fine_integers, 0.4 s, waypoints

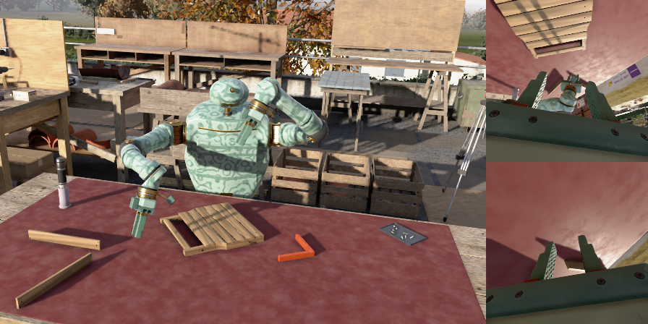R 761 -295 81, 40 -22 -89, 87 41 29, 36. L 569 48 353, 25 -45 -86, 97 11 22, 62. Base. Camera 2139 6 826, -94 3 -33, 2 100 3
76085,-29499,8119,14911,22165,567,3584,56932,4842,35297,17997,19096,-2190,6171,0,0,0

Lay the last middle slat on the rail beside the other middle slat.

80158,-38189,8133,9352,22354,-1000,3584,56833,4448,35722,17830,19157,-2141,6171,1,-1,-1
